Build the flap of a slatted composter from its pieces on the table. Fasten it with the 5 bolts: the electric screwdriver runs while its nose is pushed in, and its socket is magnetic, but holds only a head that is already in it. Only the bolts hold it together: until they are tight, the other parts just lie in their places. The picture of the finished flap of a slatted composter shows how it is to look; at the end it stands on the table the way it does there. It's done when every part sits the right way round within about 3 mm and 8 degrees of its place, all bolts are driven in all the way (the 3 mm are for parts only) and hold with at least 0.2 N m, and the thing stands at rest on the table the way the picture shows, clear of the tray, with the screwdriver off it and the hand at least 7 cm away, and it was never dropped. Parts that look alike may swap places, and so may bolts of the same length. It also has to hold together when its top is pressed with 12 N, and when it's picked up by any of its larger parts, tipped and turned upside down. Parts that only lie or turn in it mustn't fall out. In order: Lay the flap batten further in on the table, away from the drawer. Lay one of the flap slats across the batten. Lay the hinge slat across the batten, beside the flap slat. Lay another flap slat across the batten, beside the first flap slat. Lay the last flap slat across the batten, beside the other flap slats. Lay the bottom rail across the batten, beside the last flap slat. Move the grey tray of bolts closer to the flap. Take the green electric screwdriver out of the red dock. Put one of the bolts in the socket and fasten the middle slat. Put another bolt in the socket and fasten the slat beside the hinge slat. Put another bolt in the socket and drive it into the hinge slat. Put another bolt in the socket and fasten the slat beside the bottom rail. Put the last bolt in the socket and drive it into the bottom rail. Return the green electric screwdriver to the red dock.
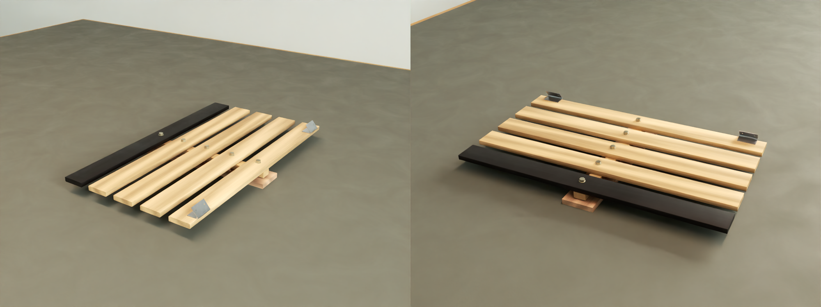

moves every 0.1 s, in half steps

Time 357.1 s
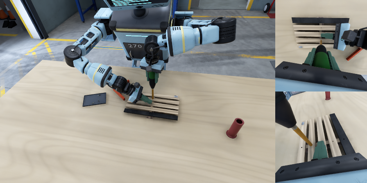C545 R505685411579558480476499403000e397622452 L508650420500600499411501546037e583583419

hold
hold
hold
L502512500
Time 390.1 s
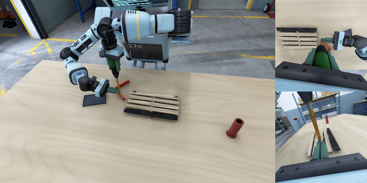C545 R460666419596516476475500403002e368648498 L459626419500600499411500546037e536573423

L500500502500520500500
L500500502500528500500
R500498500500500498500 L500500502500530500500
L500502500502530500500
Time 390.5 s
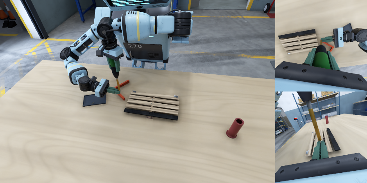C545 R460666419596515476475500403002e368648499 L459626420500600499423500563037e536575423

L498500500502530500500e498504498
L498500500500530500500
L500500502500530500500
L500502500500528500500
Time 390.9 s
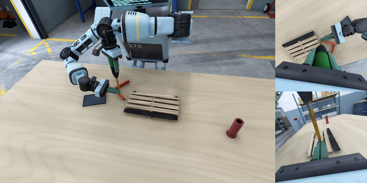C545 R460666419596515476475500403001e368648499 L459626419500600499439501579037e536576422

L500502500502528500500
L500500500500530500500
L500500502500530500500
L500500500500530500500e502502500
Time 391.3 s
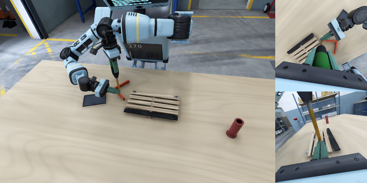C545 R460666419596515476475500403001e368648499 L459626419500600499458501591037e536577421

L500500500500530500500
L500500500500528500500
L500500500500528500500
L500500500500530500500
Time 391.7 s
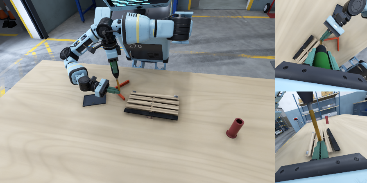C545 R460666419596515476475500403002e368648498 L459626419500600499479501598037e536578421

L500498500500530500500
L500498500500530500500
L500498502500530500500
L500498502500530500500e502500500
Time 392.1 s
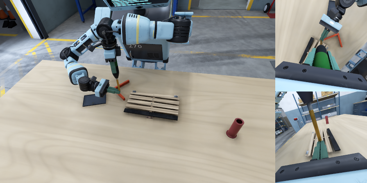C545 R460666419596515476475500403001e368648499 L459626420500600499501501600037e536580420

L500498500500530500500
L500496500500528500500
L500498500500528500500
L500498502500522500500
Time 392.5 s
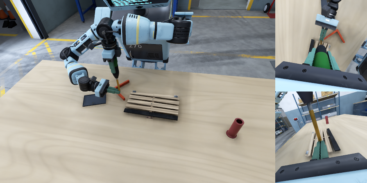C545 R460666419596515476475500403002e368648499 L459626419500600499522501598037e536581420

hold
hold
hold
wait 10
R500500500500500500514
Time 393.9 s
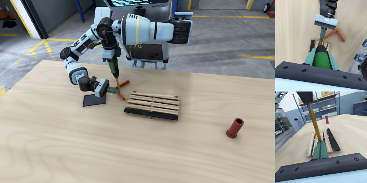C545 R460666419596515476475500403001e368648499 L459626420500600499524501597037e536581420

R500500500500500500511 L500496500502502500500
hold
hold
hold
L500498500
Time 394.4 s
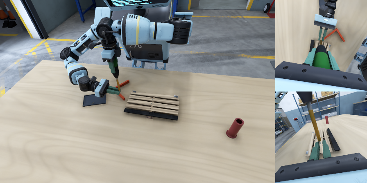C545 R460666419596515476475500403011e368648499 L459626420500600500525500597037e535581420

L502498500500496500500
L522498496500482500500
R504502499 L544498495498466500500e547488492
R520510497501500506500 L565504501498450500500
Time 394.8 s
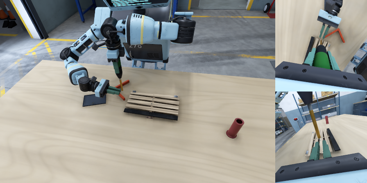C545 R460667419596515476475500403011e368649498 L465626419500600499507501600037e540580419

R537516492502500514503 L577514513500438500500
R557520488503500520500 L585520520502434500500e586490491
R573524486506500523496 L585522522502432500500
R581522486506500525500 L583522522500432500500
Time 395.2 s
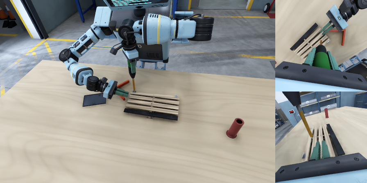C545 R474671417592530477476500403007e371645488 L483631423500600499459500591037e558579417

R583520486507500527500 L583522522500432500500e581490509
R581522486507500527500e541426398 L583522522500432500500
R581522484507500527493 L585522522502432500500
R578520483507500527500 L578526517502440500500
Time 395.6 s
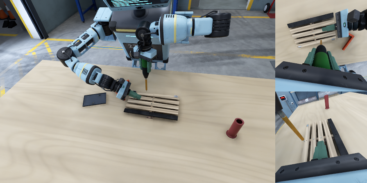C545 R491676413585549479476499403000e380631467 L501637428499600499420500560037e576577419

R573520486508500525500 L567532511500454500500
R555524491505502517500 L543530505500474500500e540508507
R540528495502502510500 L522524500
R526526496501500504500 L508514499
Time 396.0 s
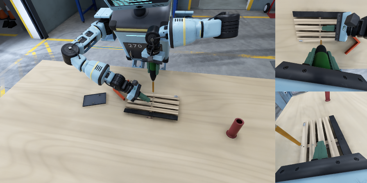C545 R503681412579559480476500403000e394619453 L510643429499600499411499546037e586579421

R516524497 L502504500500500498500
R508512499
R502504500 L500496500
hold
hold
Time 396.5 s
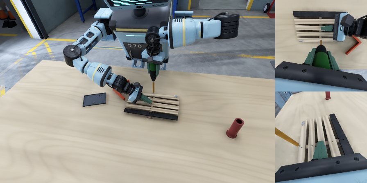C545 R504684411579559480476500403000e397621452 L510643428500600499411500546037e586580421

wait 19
L500500502
L503504504
L503508504
L500508502
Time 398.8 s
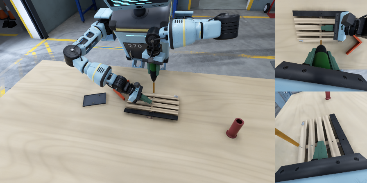C545 R504684411579559480476500403000e397621452 L510645429500600499411500546037e586580420

L500506500
L500506500
L500504500
L500502500
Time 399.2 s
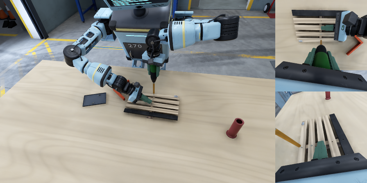C545 R504684411579559480476500403000e397621452 L510646429500600499411500546037e586581420

L500500500
L500502500
L498502500
L498502500
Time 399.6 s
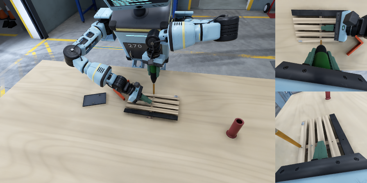C545 R504684411579559480476500403000e397621452 L510647429500600499411500546037e586582420

L500504500
L500506500
L500506502
L500506502
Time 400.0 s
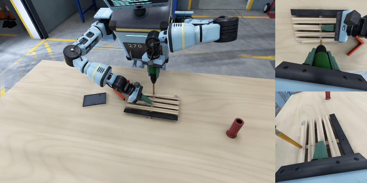C545 R504684411579559481476500403000e397621452 L510649429500600499411500546037e585583419

L500506500
L500510500
L500510500
L500498500
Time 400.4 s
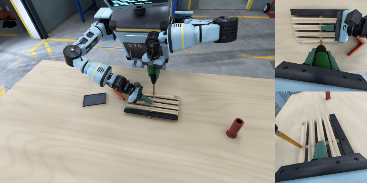C545 R504684411579559480476500403000e397621452 L510650429500600499411501546037e585583419

hold
L500500500
hold
hold
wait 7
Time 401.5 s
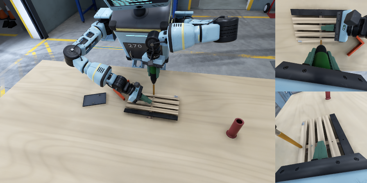C545 R504684411579559480476500403000e397621452 L510649429500600499411500546037e585583419

R500506500 L500506500
R500510500 L500510500
R500512500 L500512498
R500512500 L500512498
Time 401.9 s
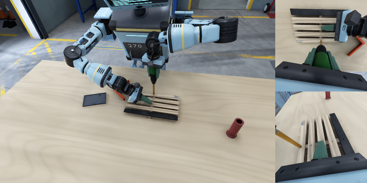C545 R504685411579558480476499403000e397622452 L510650429500600499411500546037e585583419

hold
R498514500 L500510500
hold
hold
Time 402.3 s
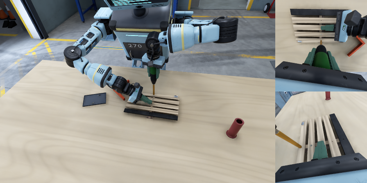C545 R505685411579557480476499403000e397623453 L510650429500600499411501546037e585583419

L500510500
hold
hold
L500510498
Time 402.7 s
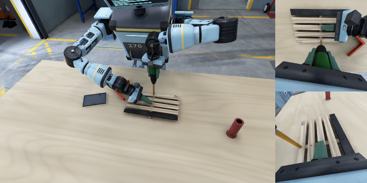C545 R505685411579557480476499403000e397623453 L510650429500600499411501546037e585583419

hold
L498510498
L500510498
hold
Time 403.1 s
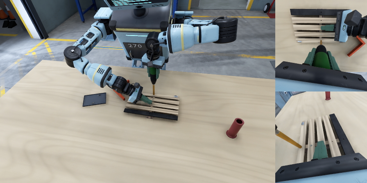C545 R505685411579557480476499403000e397623453 L510650429500600499411501546037e585583419

hold
L500510498
hold
hold
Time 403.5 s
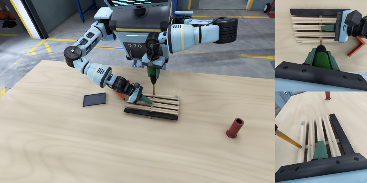C545 R505685411579557480476499403000e397623453 L510650429500600499411501546037e585584419

hold
L500510500
hold
hold
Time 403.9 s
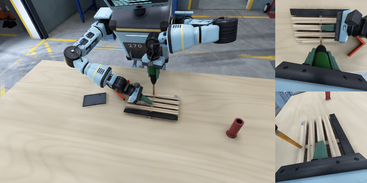C545 R505685411579557480476499403000e397623453 L510651429500600499411501546037e585584419

L500510498
hold
L500510498
hold
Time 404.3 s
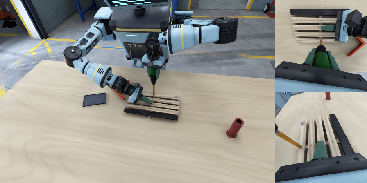C545 R505685411579557480476499403000e397623453 L510651429500600499411501546037e585584419

L500512498
hold
hold
hold
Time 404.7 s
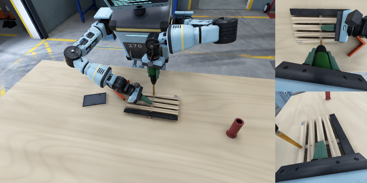C545 R505685411579557480476499403000e397623453 L510651429500600499411501546037e585584419

hold
L500512500
hold
hold
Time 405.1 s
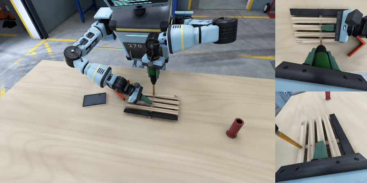C545 R505685411579557480476499403000e397623453 L510651429500600499411501546037e585584419

hold
hold
hold
hold
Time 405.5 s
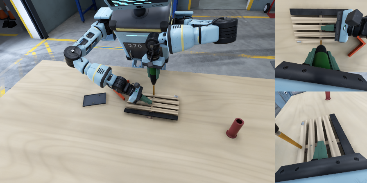C545 R505685411579557480476499403000e397623453 L510651429500600499411501546037e585584419

hold
hold
hold
hold
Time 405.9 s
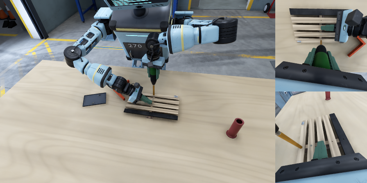C545 R505685411579557480476499403000e397623453 L510651429500600499411501546037e585584419

hold
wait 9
L500500500
L500486498
L500472498
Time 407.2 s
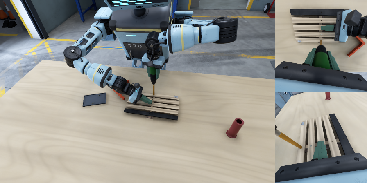C545 R505685411579557480476499403000e397623453 L510650429500600499411501546037e585583419

R498512502 L500460500
R497496505503500504500 L500460500
R491474506503500504514 L500466500
R469452509500500502507 L500480500
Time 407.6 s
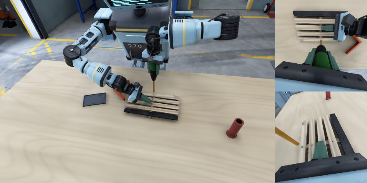C545 R504683412579559481476500403006e396620453 L510642429500600499411500546037e586581420

R440448514500498502500
R419460522501486508500 L498498500
R407476526503472516505
R401494525502456524500e461506535
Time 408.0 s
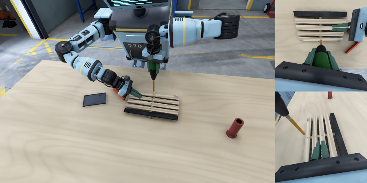C545 R488674416576564488485499401007e383619462 L510642429500600499411500546037e586580421

R398506523501442532504
R400508523500436535500
R398508521496436533500
R397510517490438534500e500470498
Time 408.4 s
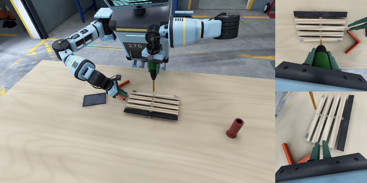C545 R466675420558580517529499404011e380616464 L510642429500600499411500546037e586580421

R397514515485438533504
R396512512483436531500
R396512510481436530500e490472510
R396512508476438526500
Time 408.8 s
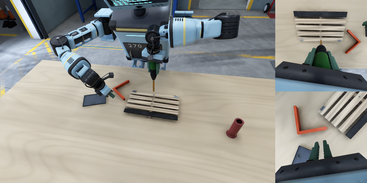C545 R444678423528593525568499427015e378610466 L510642429500600499411500546037e586580421

R398512507472438525504
R399510505469438521500
R403512504470438517500e460486551
R415522502474446513500
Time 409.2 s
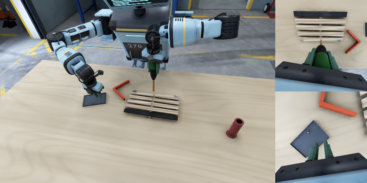C545 R422680424505599511594499466019e371607475 L510642429500600499411500546037e586580421

R433530499477456508500
R461536498486474502500
R484536501494492501504
R498522500
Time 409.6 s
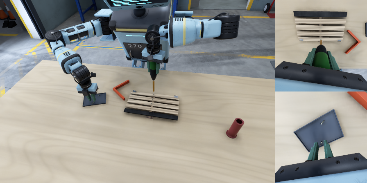C545 R412687424500600500599500486021e366610482 L510642429500600499411500546037e586580421

R502508500
R502500500500500500500
R500500500
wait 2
R500500500500500500503
